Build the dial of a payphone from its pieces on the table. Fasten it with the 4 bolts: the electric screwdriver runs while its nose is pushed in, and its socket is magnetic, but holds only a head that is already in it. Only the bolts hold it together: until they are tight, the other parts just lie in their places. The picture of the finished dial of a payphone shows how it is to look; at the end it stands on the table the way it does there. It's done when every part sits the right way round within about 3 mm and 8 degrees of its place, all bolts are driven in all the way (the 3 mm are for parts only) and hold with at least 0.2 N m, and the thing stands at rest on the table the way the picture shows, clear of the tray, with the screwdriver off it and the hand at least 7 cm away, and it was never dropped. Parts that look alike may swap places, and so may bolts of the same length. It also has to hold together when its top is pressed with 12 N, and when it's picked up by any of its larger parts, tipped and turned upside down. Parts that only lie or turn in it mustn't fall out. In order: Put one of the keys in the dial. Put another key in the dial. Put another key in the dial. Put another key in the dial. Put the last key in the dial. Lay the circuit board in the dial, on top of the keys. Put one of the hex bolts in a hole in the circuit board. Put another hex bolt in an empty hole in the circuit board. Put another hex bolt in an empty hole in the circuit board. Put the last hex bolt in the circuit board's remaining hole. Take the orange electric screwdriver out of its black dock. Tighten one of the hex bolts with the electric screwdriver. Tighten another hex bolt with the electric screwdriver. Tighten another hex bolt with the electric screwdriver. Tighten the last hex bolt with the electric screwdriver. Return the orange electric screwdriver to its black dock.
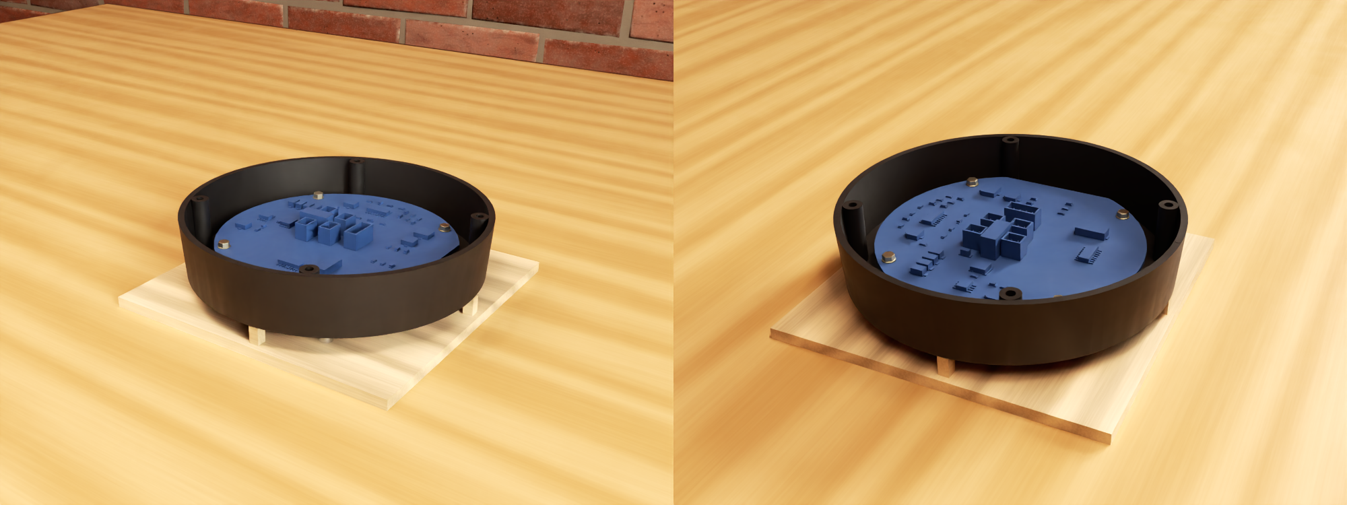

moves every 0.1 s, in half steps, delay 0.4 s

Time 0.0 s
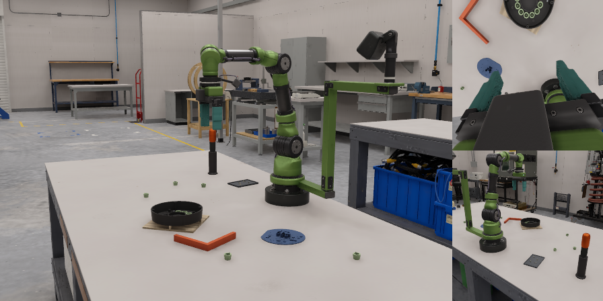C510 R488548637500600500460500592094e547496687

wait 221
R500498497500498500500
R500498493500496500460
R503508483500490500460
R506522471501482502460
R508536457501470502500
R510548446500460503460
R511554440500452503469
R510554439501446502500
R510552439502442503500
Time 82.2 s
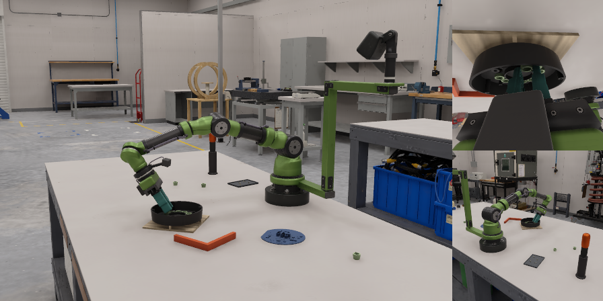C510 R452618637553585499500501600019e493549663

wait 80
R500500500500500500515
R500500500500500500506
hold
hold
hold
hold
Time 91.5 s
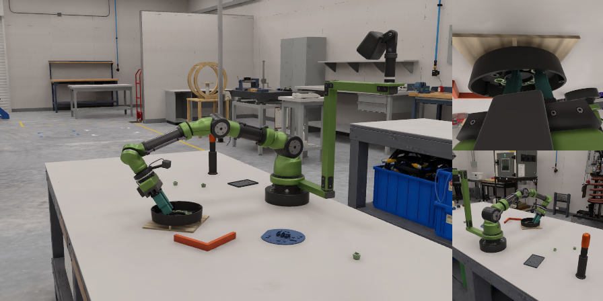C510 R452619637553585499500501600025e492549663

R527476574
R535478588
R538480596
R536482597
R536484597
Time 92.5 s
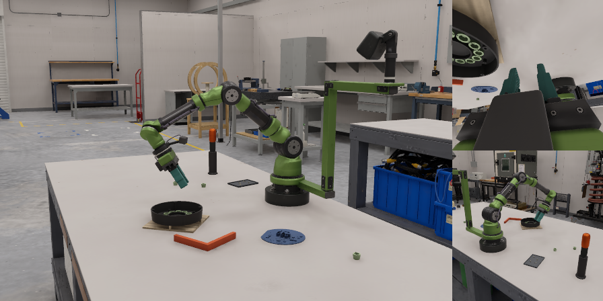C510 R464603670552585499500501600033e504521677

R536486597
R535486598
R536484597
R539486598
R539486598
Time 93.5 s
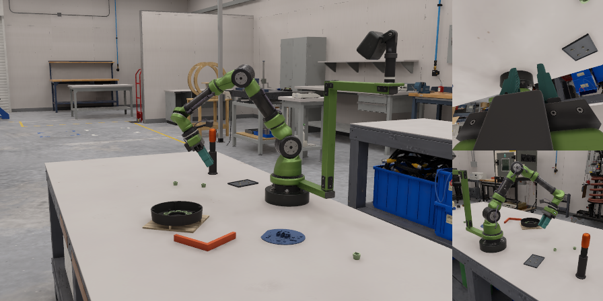C510 R485596723552585499500501600033e516507696

R523490558
R516494543
R510496527
hold
R500500503
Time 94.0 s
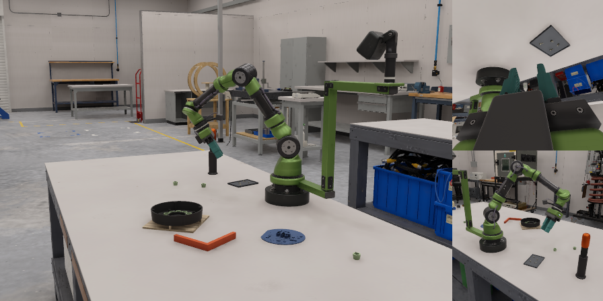C510 R495592747552585499500501600033e517507704

hold
hold
hold
hold
hold
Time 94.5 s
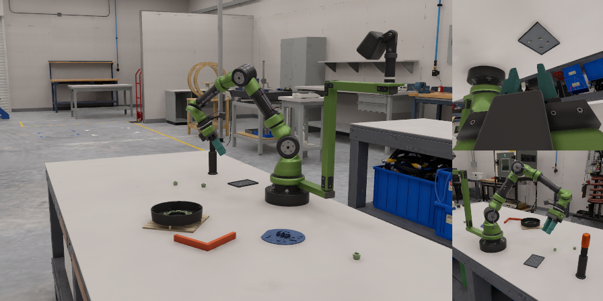C510 R497591754553585499500501600033e517507706

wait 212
R500496500
R497494500
R492502499500498503500
R485518496498494507500
R475536496495486514500
R465550493494478522500
R457560492491472529500
R452564493491466531500
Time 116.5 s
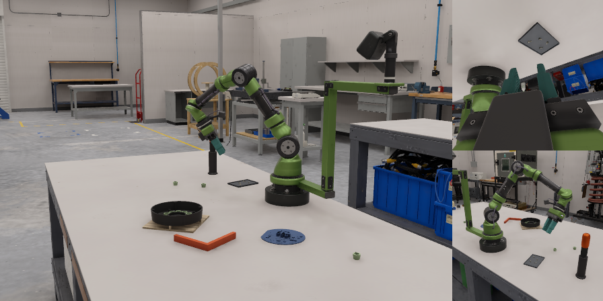C510 R496591754552586499500501600033e517507706

R456562495495466531500
R464558494497472527500
R470548497498478521500
R476538498499482516500
R485530496498488511500
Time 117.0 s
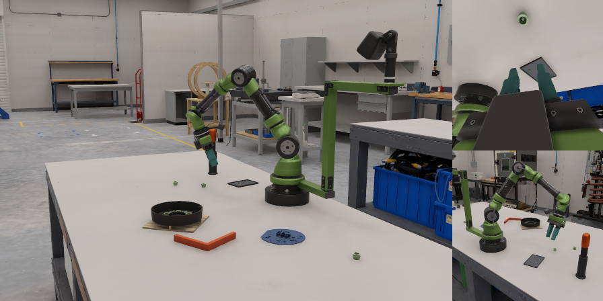C510 R486605752533594503477505597033e517508707

R490524497500492507500
R494514499501496504500
hold
hold
hold
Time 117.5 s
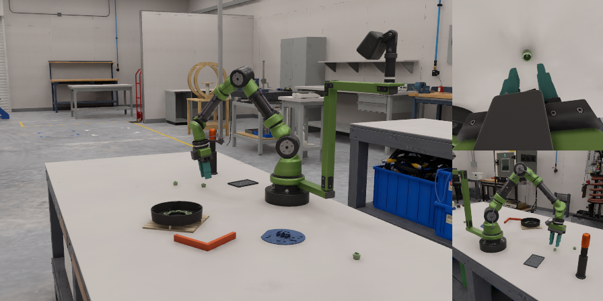C510 R479617751515599506458501591033e515509710

hold
R500500500
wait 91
R500502500501506494500
R501504502503514488500
R503506500504522482500
R502506499506528478500
R502506499507526480500
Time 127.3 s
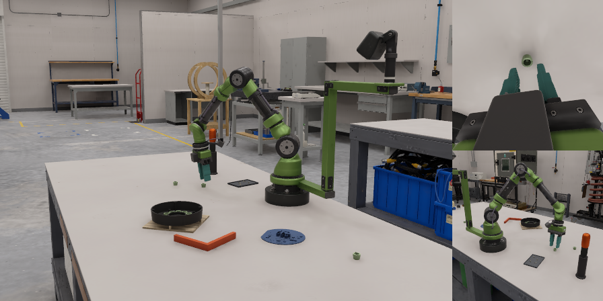C510 R478619751513599506457500590033e515510710

R500506500507520482500
R499506498505514486500
R500508500504508492500
R500508500502504496500
R500510500500502500478
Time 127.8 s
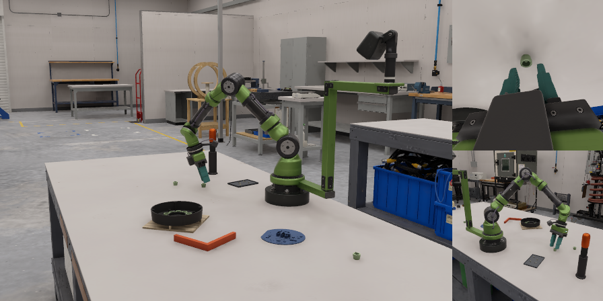C510 R478620751531595506477501597033e507516708

R500508500
R502504499500500500500
hold
hold
hold
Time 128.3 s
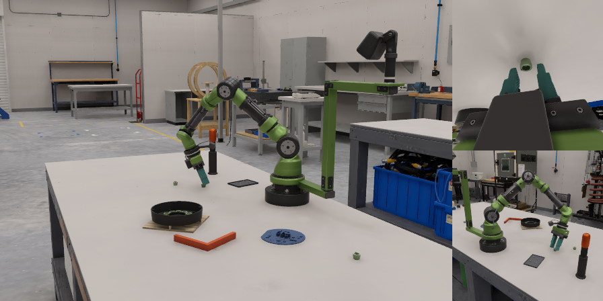C510 R478623751537593506483500598033e503520707

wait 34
R499488496
R498472487500498500500
R495466466500496500500
R490468443500494500500
R484472420500490500500
R480478405500488500500
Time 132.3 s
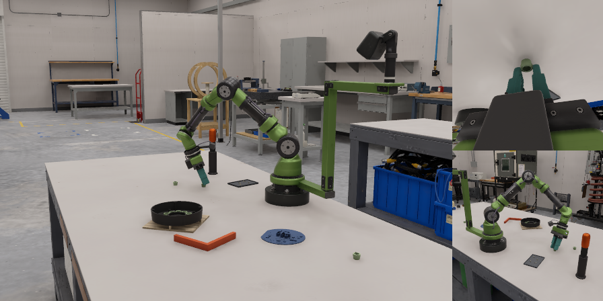C510 R478622750537593507483500598019e503519707

R480486398498488501500e518486450
R480490395498486501500
R480490395498486501500
R482492394500486500500
R482492394500484500500
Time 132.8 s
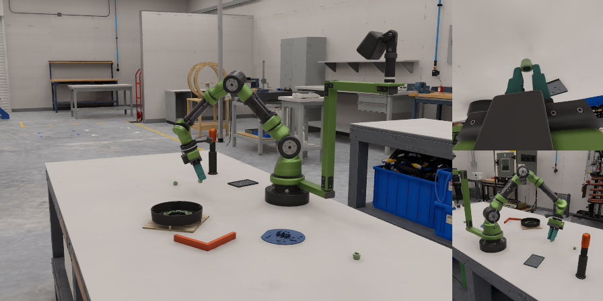C510 R475614733536593510475499597019e509513698

R480492395498482501500
R480490395498484501500
R480490395499484498500
R482490394499484498500
R482492394500484500500
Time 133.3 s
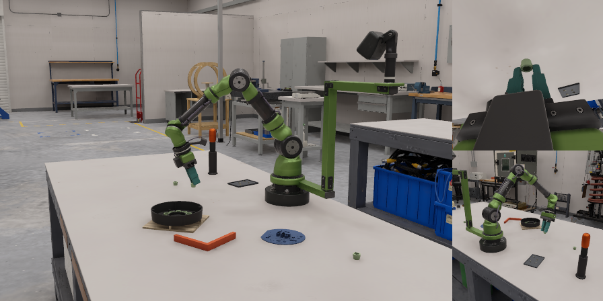C510 R470611704533593514462499592019e512511686

R482492397500484500500
R482492397500484500500
R480492395500484500500
R480490395500484500500
R480492398500486500500
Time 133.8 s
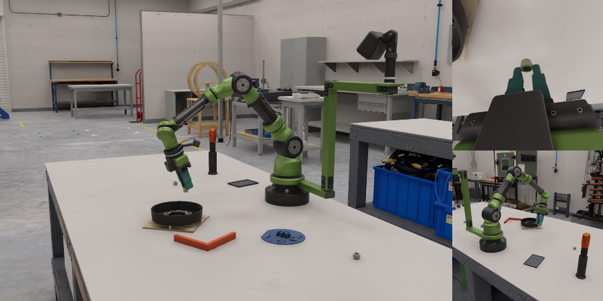C510 R465608675531593519448500585019e512514675

R483494399500488500500
R484498407499490498500
R486502416499490498500
R489510434500492500500
R492518452
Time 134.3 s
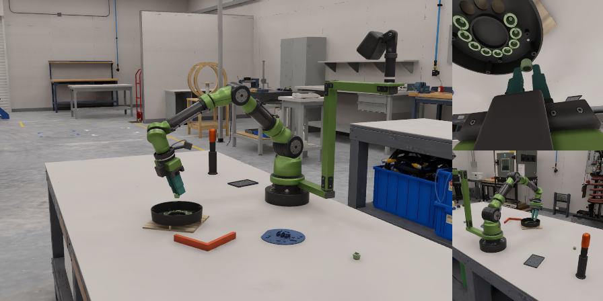C510 R459606647528593524436500577019e509523663

R494530475500498500500
R497540492
R499538498
R500530500498500501500
R500522500
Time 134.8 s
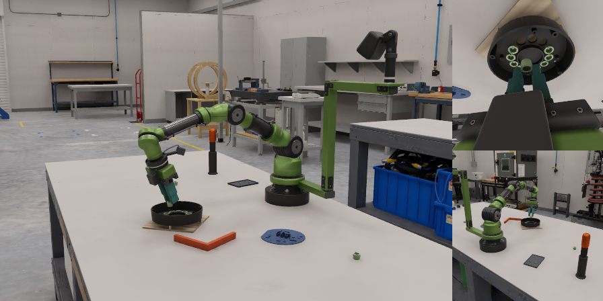C510 R456607626527593526430500572019e504539653

R500516500
R500510500
hold
hold
hold
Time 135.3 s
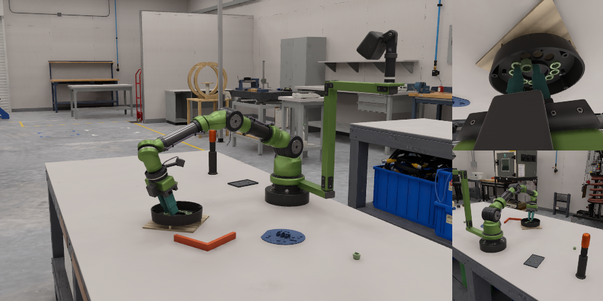C510 R456616625527593526430500571019e503543652

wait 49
R499500498
R499502498
R498504501
R500504500
R500506500
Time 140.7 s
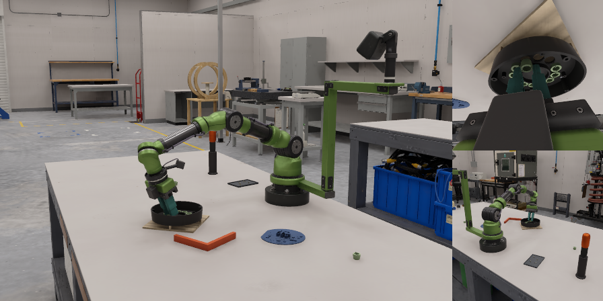C510 R456617625527593526430500571019e503543652

R500506500
R500506500
R500504500
hold
hold
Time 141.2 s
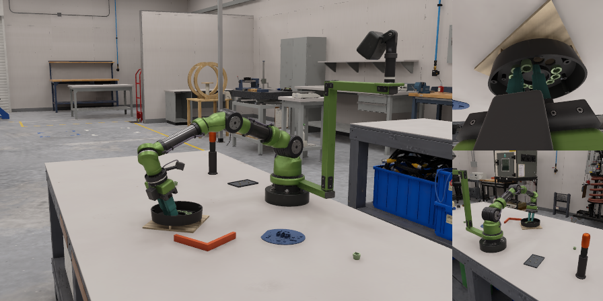C510 R456619625527593526430500571019e502544652

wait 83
R500500500502500499515
R500500500502500499506
hold
hold
hold
hold
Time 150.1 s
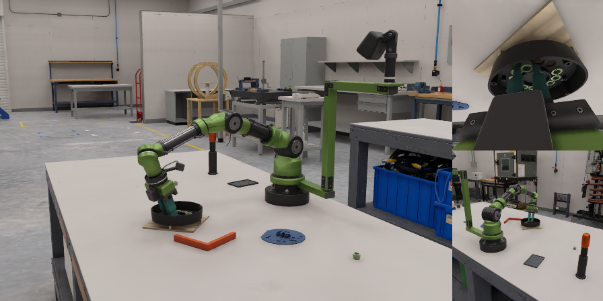C510 R456619625527593526430500571019e502545652

R500498500
R500482500
R502464499498500501508
R506458495497496500500
R517460490497494500500
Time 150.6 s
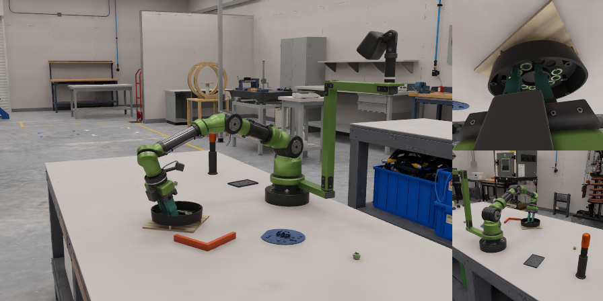C510 R456619625527592527430500571025e502545651

R539466476495488496500
R560474463491484494500
R575480453488478494500
R583482447486474495500
R589484445484470495500
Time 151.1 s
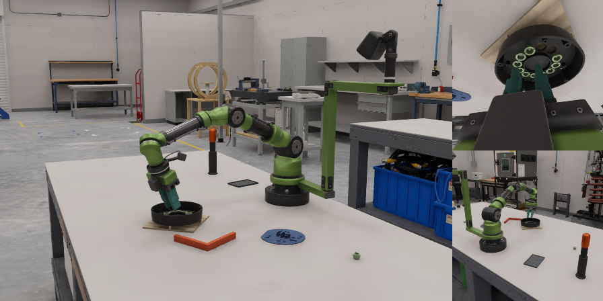C510 R459610623526593526427502569029e504540652

R589488445482468493500
R587488446482466493500
R587488446482466496500
R587488446481464494500
R587488446481464494500
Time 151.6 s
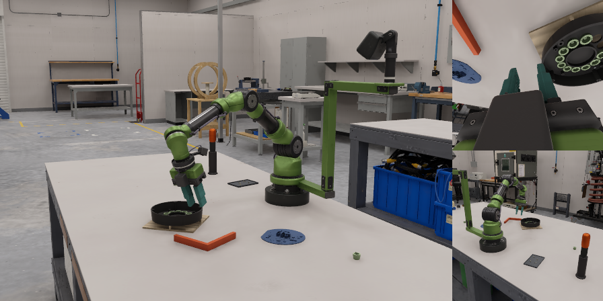C510 R480605609526595520413514548033e515527651

R584488446480464497500
R584488446480462497500
R584488446480462497500e531488492
R584488446479462498500
R584488446479460498500
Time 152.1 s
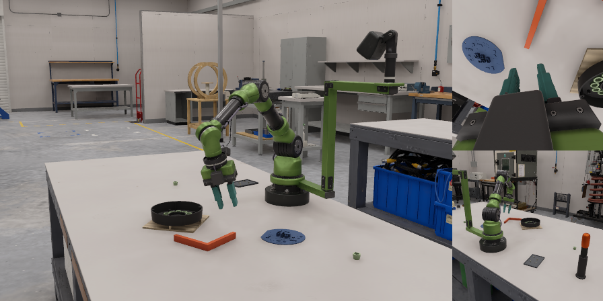C510 R504602595525596511404523513033e525520652

R583488447480460500500
R585488447481462501500
R585488447481464501500
R584488446481464501500
R586486445482464503500
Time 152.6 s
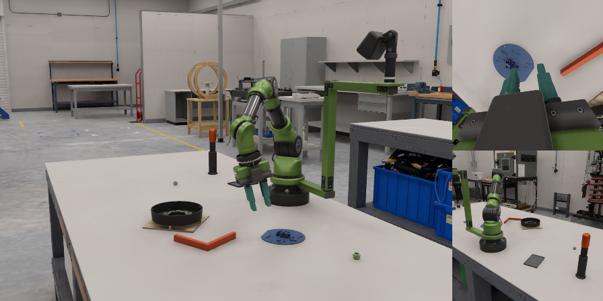C510 R527599580524597502407523473033e533517650

R587488443482466503500
R587488443482468503500
R586488445485470503500
R583488447488474504500
R573492454490478503500
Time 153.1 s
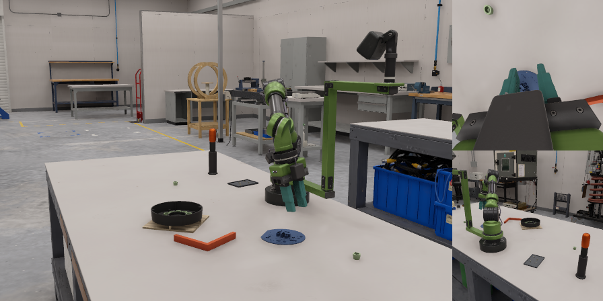C510 R551595565522597494422514439033e540519644

R562494462490482503500e519534471
R548494470491488501500
R532496476496492501500e507526482
R518498487
R505500496
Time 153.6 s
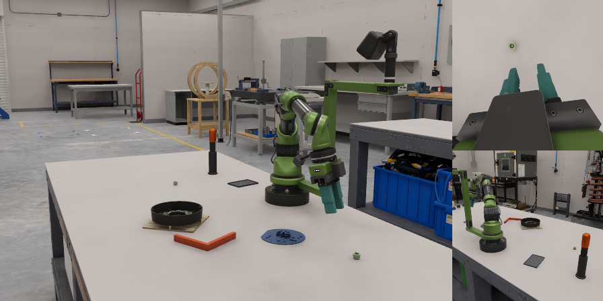C510 R573592551522597488440503420033e550527635

hold
hold
hold
hold
hold
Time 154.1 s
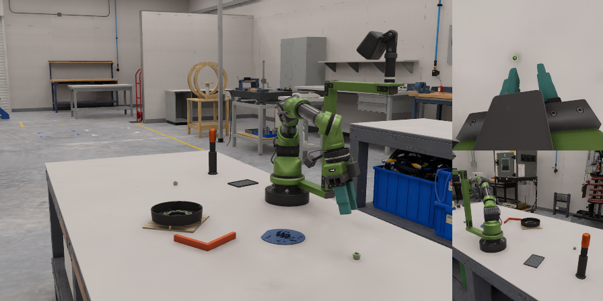C510 R579592547522597486444501417033e552532631

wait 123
R504492502
R511484505499498498500
R521486512e491488509
R531494519499496498500
R534510520498496497500
R530526518498494497500
R522550513498492494500
R516572508497490492500
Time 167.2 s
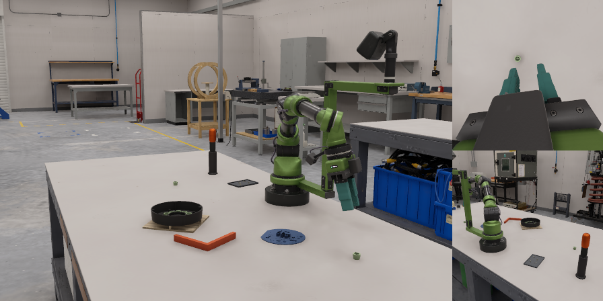C510 R582589549522596486445501417033e551531632

R509582506496490491500
R506578505494490492500
R505566504495492494500
R502552503498494497500
R500540500499496498500
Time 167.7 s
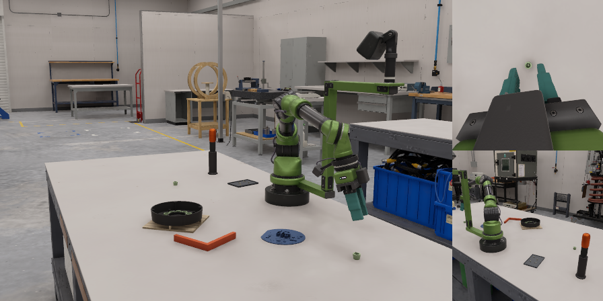C510 R589600552528595485451501413033e548530633

R500530500499496498500
R500520500
R500514500
R500510500
hold
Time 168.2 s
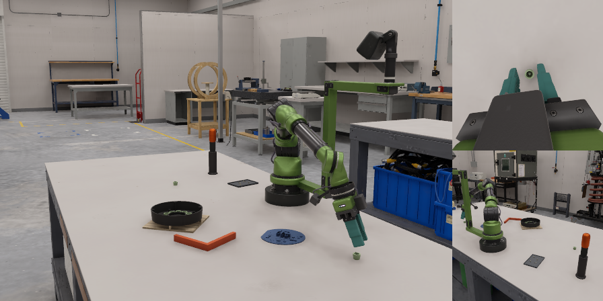C510 R590616553533593484457500410033e544536630

hold
hold
hold
hold
hold
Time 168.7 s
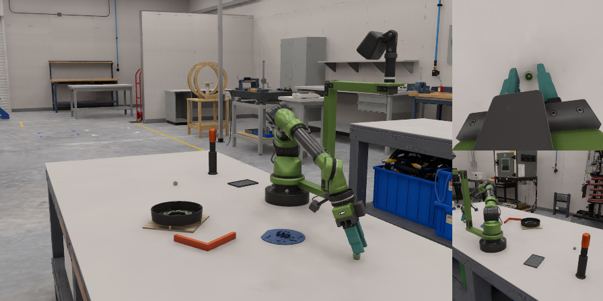C510 R590620553534593484458500409033e544538629

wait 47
R500504500
R503512500
R503516500
R500510500
R500506500
R500502500500500500478
hold
hold
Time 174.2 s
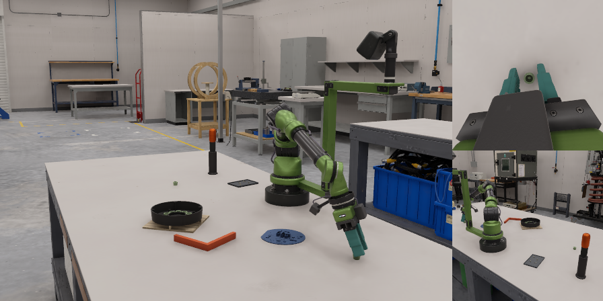C510 R590622553534593484458500409033e544539629

hold
hold
hold
hold
R500500500500500500491
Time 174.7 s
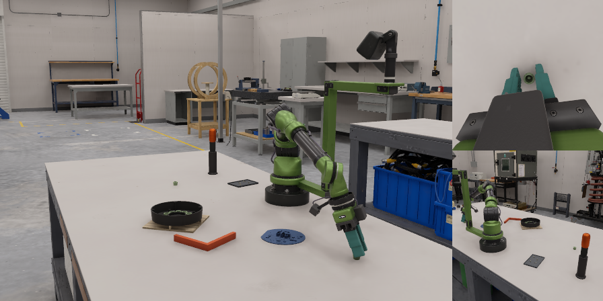C510 R590623553534593484458500409021e544539629

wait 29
R498498501
R494484502502504499500
R485470506503508500500
R465468516507516502500
R442472525510524503500
R422478535512532503500
R414484541515538504500
R410490543516542505500e473464537
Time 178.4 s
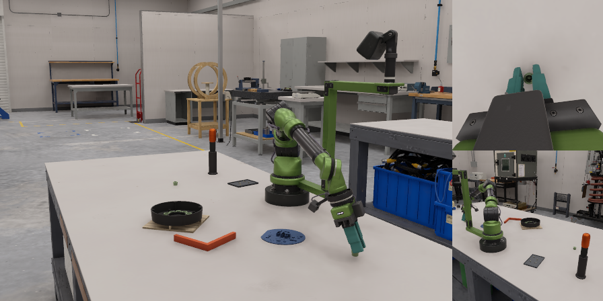C510 R589619554533593484455501411019e543537630

R410492543515544507500
R409492542513546508500
R411494541513548508500
R412494539513548508500
R412494539513550508500
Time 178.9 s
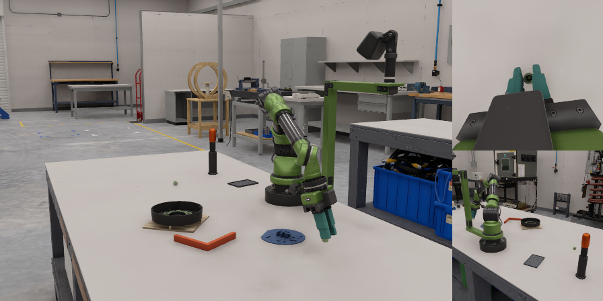C510 R568614563525596486429508430019e536525640

R414494541511550509500
R416494541509550509500
R415494540507552510500
R415494540505554511500
R416494541504552509500
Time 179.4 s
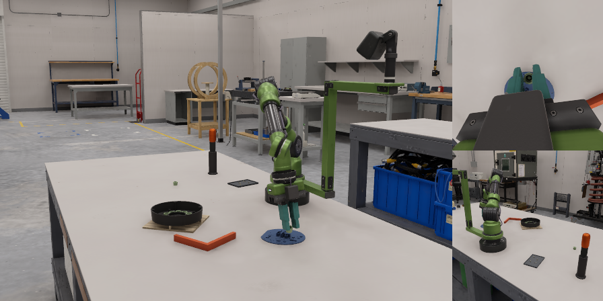C510 R543612575513599489405509470019e534517649

R415494543503552510500
R415492543501552512500
R416494544500552510500
R416494544498552511500
R416494544498550511500
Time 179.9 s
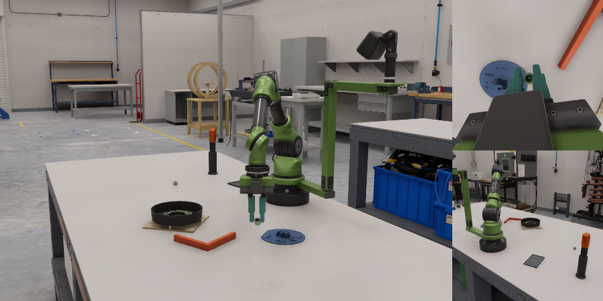C510 R520610586499600492402501519019e534512655

R417492546497550512500
R415492547494550512500
R415492550494548512500
R413492551494546512500
R413492551491546511500
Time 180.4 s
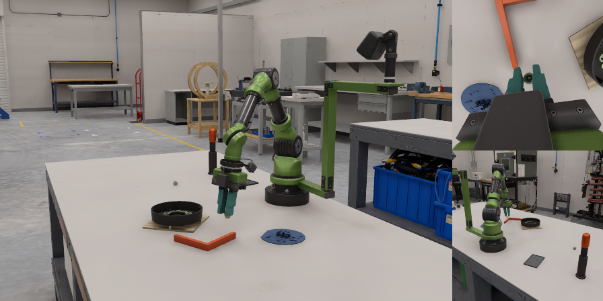C510 R497609598486599495423492564019e534509660

R415492550491544511500
R413494551491542511500
R415496550491538511500
R423502544490532510500
R436506537491526509500
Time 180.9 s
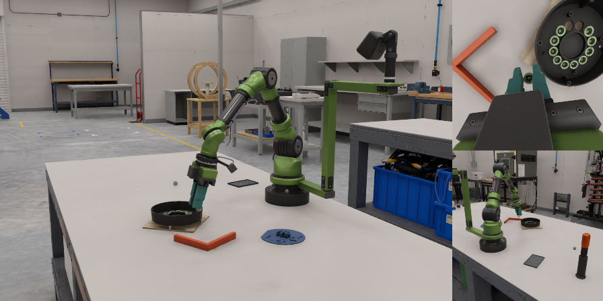C510 R473606612474596498461491592019e531509662

R450514529495520506500
R466520518496514505500
R483532510
R495536504
R502534499
